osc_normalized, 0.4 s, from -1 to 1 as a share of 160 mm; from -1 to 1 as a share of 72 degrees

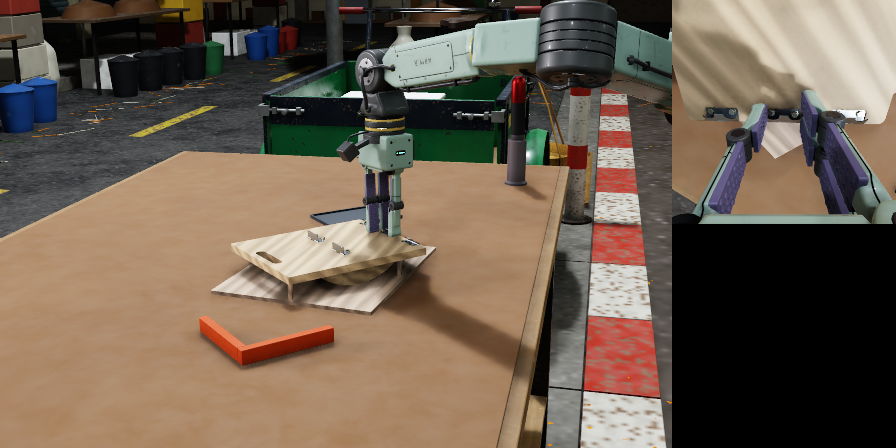R 711 94 61, -2 3 -100, 73 -68 -3, 31. Base. Camera 386 1511 483, 27 -92 -28, -96 -27 -2

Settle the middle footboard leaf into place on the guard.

[0.000, 0.000, 0.003, 0.000, 0.000, 0.000, 0.22, 0.000, 0.000, 0.000]
